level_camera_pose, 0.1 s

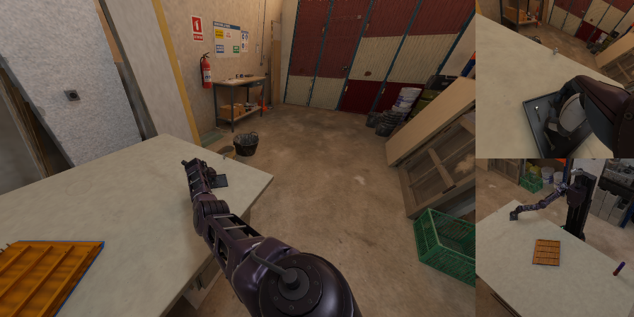R -161 547 645, -24 95 20, 65 0 76, 6, tips 15 26 90, 15 53 91, 5 37 62, -8 34 55, -18 33 50. Base. Head -54 33. Camera 551, 0 54 84, 100 0 0
R460637411476595520565500576006t500500500i500500500m500500500r500500500l500500500 B500500500 E500500

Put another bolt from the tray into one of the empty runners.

Ri500499500r500499500
